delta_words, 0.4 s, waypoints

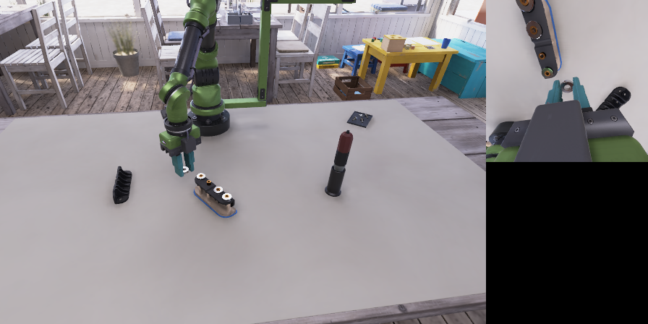R -157 513 659, 0 100 0, -72 0 -69, 24. Camera 604, 1 60 80, 100 -1 0

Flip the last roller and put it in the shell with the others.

R right 63 down 7 near 13 cw 1 close 24
